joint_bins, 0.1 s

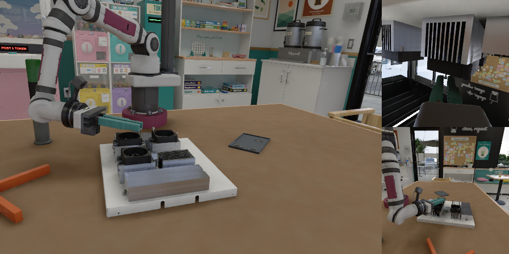R joints 56 66 98 33 111 -21, 360 -126 105, 58 81 -9, -82 58 0, 6. Camera 949 -277 298, -85 43 -30, 43 90 5

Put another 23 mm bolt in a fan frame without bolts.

128 129 127 128 128 128 0
